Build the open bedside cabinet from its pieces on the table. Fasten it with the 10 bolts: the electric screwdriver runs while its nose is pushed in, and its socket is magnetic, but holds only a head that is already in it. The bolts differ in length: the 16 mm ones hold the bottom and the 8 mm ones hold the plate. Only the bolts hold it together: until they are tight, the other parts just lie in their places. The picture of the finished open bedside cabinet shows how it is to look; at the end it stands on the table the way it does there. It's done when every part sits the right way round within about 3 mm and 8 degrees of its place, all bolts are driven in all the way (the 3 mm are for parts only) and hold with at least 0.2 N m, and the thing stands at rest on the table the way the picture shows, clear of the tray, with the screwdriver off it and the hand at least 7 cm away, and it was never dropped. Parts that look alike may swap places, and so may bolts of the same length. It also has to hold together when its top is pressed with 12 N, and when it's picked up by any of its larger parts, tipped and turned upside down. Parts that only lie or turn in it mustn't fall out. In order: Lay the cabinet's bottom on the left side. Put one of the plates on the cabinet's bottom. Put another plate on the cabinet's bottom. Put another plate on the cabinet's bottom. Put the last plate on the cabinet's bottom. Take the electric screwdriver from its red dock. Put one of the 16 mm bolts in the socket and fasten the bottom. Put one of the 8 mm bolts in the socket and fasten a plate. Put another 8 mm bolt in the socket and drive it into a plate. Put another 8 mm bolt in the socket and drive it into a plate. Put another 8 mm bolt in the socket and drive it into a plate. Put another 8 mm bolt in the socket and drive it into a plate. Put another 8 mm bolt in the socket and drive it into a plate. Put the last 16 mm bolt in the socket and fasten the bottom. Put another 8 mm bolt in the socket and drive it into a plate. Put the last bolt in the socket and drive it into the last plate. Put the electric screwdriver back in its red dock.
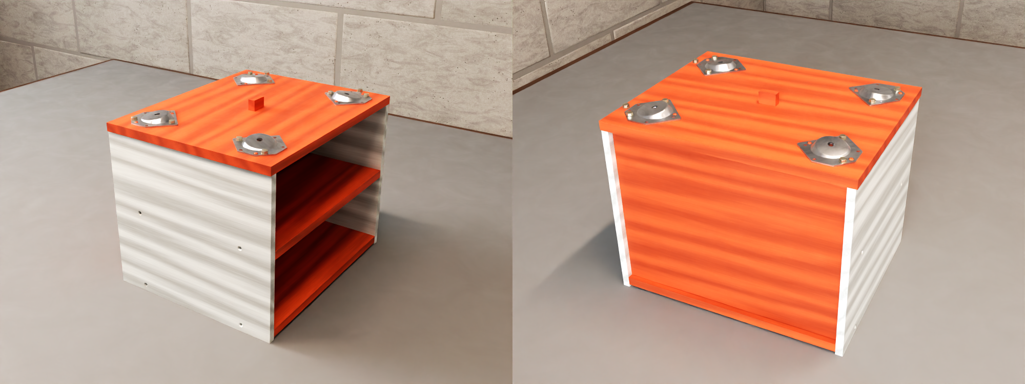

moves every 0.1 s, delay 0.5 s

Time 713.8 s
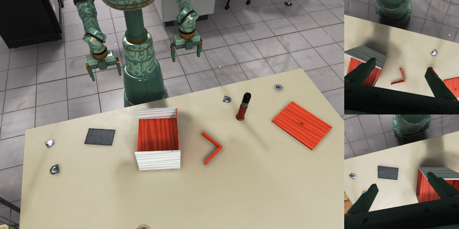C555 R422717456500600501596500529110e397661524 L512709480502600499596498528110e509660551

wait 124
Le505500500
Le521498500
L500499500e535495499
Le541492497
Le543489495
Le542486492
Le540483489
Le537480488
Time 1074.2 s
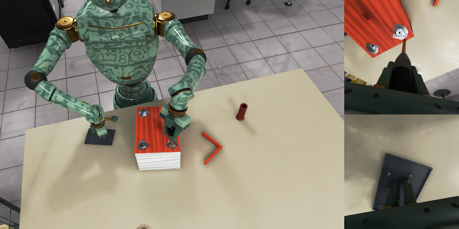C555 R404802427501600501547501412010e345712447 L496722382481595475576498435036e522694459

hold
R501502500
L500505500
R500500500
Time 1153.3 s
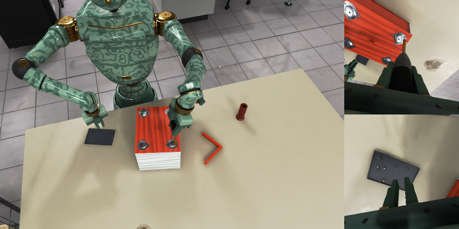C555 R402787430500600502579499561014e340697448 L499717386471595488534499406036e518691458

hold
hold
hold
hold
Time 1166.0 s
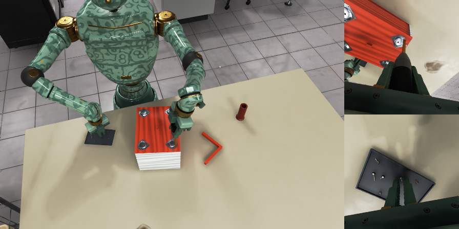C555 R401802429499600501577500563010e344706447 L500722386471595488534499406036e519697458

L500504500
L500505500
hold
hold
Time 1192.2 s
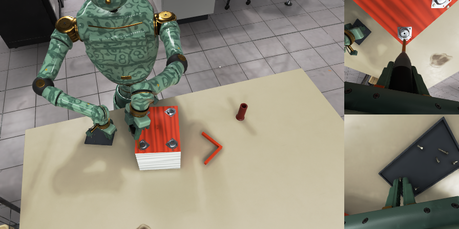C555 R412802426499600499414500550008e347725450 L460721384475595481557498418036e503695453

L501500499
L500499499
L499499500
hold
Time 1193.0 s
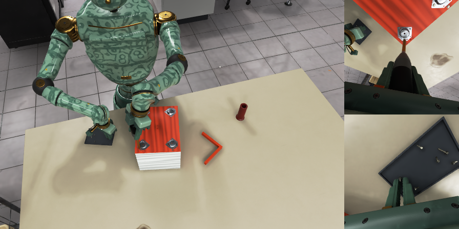C555 R412802426500600499414500550008e347725450 L460721384474595481557499418036e502695453

hold
Le495505499
L500500501
L500502501
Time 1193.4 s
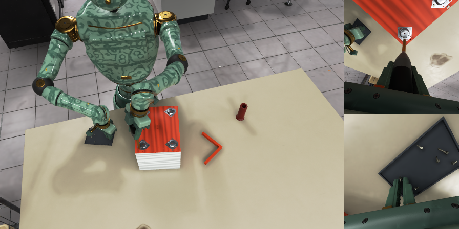C555 R412802426499600499414500550008e347725450 L460721384474595481557498418036e503696453

L500503501
L501504501
hold
L501504500
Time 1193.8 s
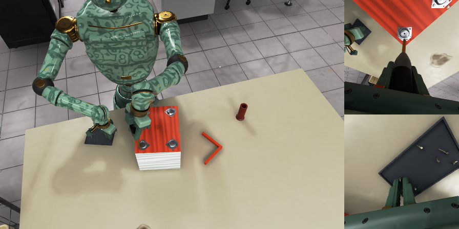C555 R412802426500600499414500550008e347725450 L460721384474595481557499418036e502697453

hold
L500504501
hold
hold
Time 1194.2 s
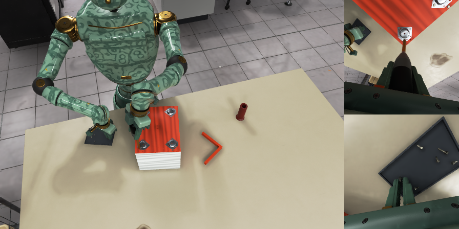C555 R412802426500600499414500550008e347725450 L460722384475595480557498418036e503698453

L501503500
hold
hold
L500504501
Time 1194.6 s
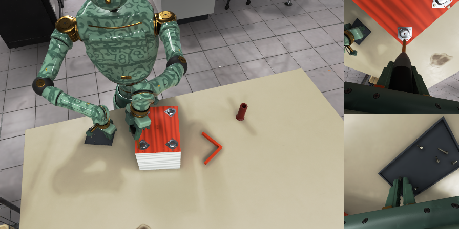C555 R412802426500600499414500550008e347725450 L459722384475595480557498418036e503698453

hold
L501504500
L501504500
hold
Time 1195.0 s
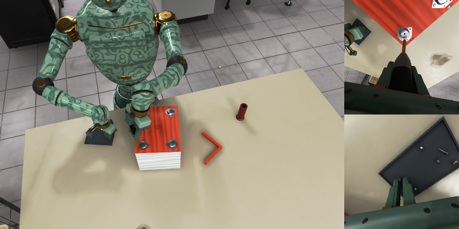C555 R412802426500600499414500550008e347725450 L460722384474595480557498418036e502698453

L500505501
hold
L501504500
L501504500
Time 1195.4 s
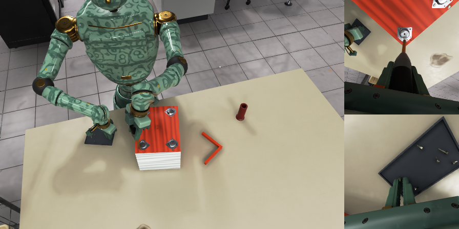C555 R412802426500600499414500550008e347725450 L460723384474595480557498418036e503698453

R501501500
R501502500 L501505500
R500500500 L501505500
hold
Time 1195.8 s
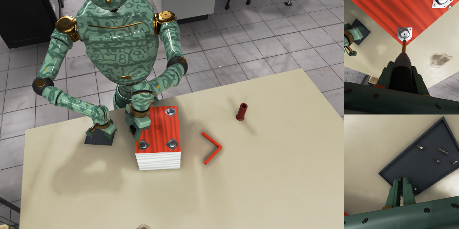C555 R412802426500600499414500550008e347725450 L460723384475595480557498418036e503698453

hold
hold
hold
hold
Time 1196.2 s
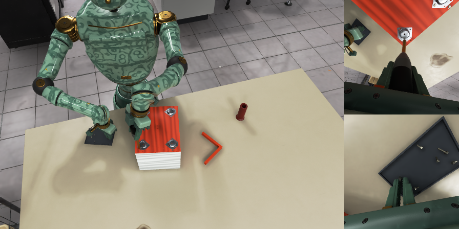C555 R412802426499600499414500550007e347725450 L460723384475595480557498418036e503698453

hold
L501505501
hold
hold
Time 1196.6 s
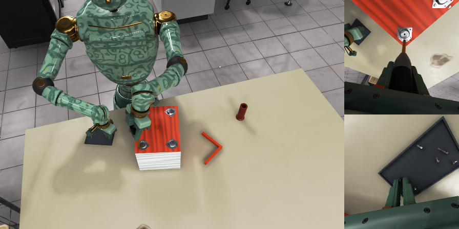C555 R412802426499600499414500550007e347725450 L460723384474595480557498418036e503699453

hold
hold
hold
hold
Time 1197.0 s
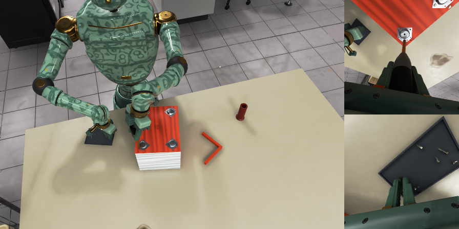C555 R412802426500600499414500550008e347725450 L460723384474595480557498418036e503699453

R500500500500500500497
hold
R500500500
R500500500500500500497
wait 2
R500500500500500500505
hold
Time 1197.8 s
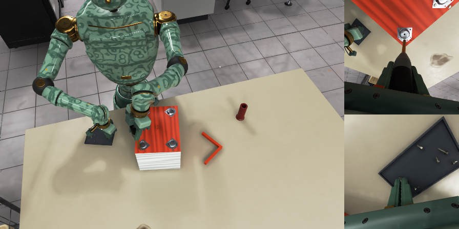C555 R412802426500600499414500550002e347725450 L460723384474595480557498418036e503699453

hold
hold
hold
hold
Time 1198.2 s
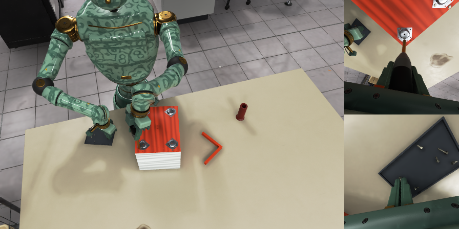C555 R412802426500600499414500550002e347725450 L460723384474595480557498418036e503699453

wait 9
L501506500
hold
hold
hold
hold
hold
hold
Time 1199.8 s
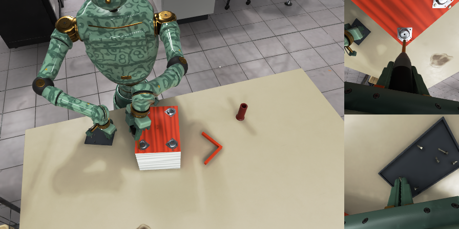C555 R412802426500600499414500550002e347725450 L460723384474595480557498418036e503699453

L501505500
L501502501
L501500501
L501499501
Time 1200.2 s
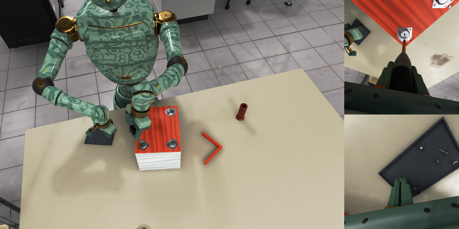C555 R412802426500600499414500550002e347725450 L460723384474595480557498418036e503699453

hold
L500501501
hold
hold
